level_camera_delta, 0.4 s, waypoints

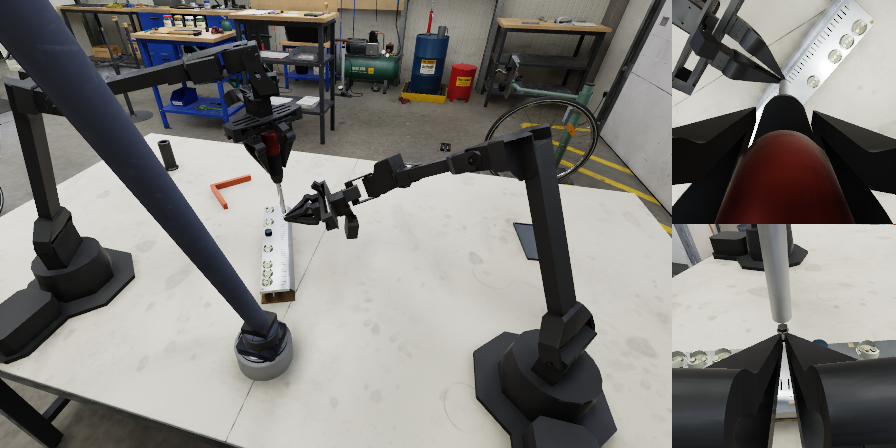R -102 460 627, -92 37 -12, -13 1 99, 2. L -122 322 623, 9 100 1, -74 7 -67, 35. Camera 571, 0 60 80, 100 -1 0

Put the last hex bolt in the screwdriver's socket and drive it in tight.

R499494501500500500498 L500500500500500500489
